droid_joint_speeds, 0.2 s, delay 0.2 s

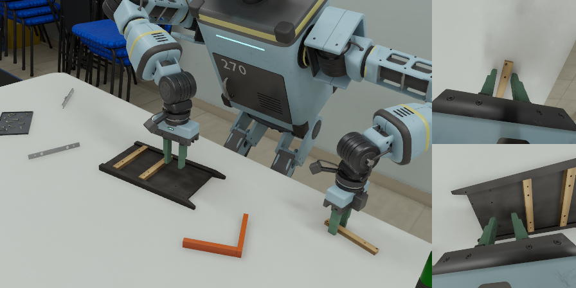R joints 137 0 -120 89 -71 62 -110, 475 38 824, 0 0 -100, 16 -99 0, 32. L joints 81 93 -72 122 80 -71 -66, 351 459 774, 0 0 -100, -99 14 0, 31. Torso joints 356. Base. Camera 1225 706 1461, -70 -51 -50, -62 78 8

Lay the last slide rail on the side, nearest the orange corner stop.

[0.00, 0.00, 0.00, 0.00, 0.00, 0.00, 0.00, 0.71, 0.00, 0.00, 0.00, 0.00, 0.00, 0.00, 0.00, 0.97, 0.000, 0.000, 0.000, 0.00]
